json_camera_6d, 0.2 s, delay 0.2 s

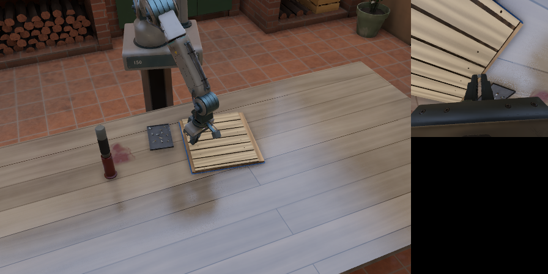R -45 13 1540, -21 57 79, -70 47 -53, 6. Base. Camera 1097, 0 -75 -66
{"arm": {"position": [-0.045, 0.013, 1.540], "rotation": [0.679, 0.669, -0.302, -0.702, 0.472, -0.534], "gripper": 0.006}, "base": [0.000, 0.000, 0.000]}

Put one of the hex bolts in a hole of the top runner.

{"arm": {"position": [0.053, 0.031, 1.520], "rotation": [0.714, 0.394, -0.579, -0.697, 0.480, -0.533], "gripper": 0.004}, "base": [0.000, 0.000, 0.000]}
